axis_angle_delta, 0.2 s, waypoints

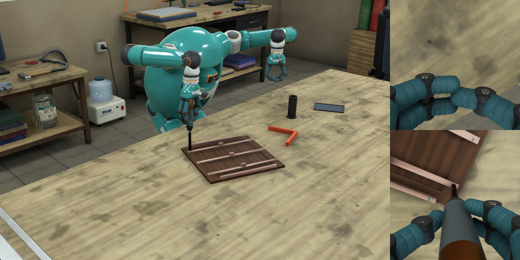R 510 -471 155, 0 -4 -100, 9 -100 4, 19, tips 0 -18 144, 12 17 146, -12 20 146. L 400 231 122, 0 0 -100, -66 -75 0, 0, tips 0 5 129, 12 -4 130, -12 -4 131. Base. Camera 1660 -1545 813, -66 63 -41, 69 72 -1

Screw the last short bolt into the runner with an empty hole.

right position: 0.0 -0.1 -0.5; rotation: 0.06 1.00 -0.01 0.2; gripper: 0.5; thumb: 0.0 2.2 -1.1; index: 0.0 -1.6 -0.7; middle: 0.0 -2.1 -0.8
left position: 0.0 0.0 0.0; thumb: 0.0 -0.1 0.0; index: 0.0 0.0 0.0; middle: 0.0 0.1 -0.1
